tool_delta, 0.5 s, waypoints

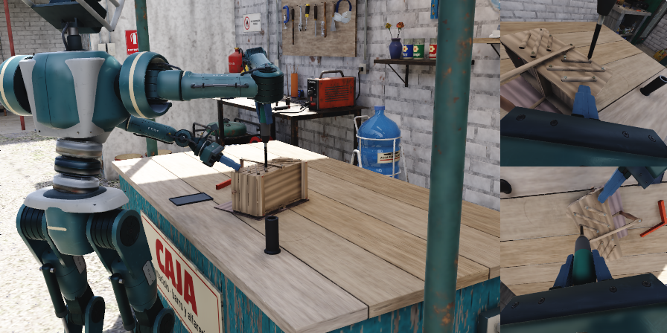R 43 266 1722, 13 99 10, -56 -1 83, 32. L -61 431 1747, 86 47 -19, -22 1 -98, 0. Base. Camera 599, -1 24 97, 100 3 0

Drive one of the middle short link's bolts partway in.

R499501501504500517468 L499500501500500500500 B500500500
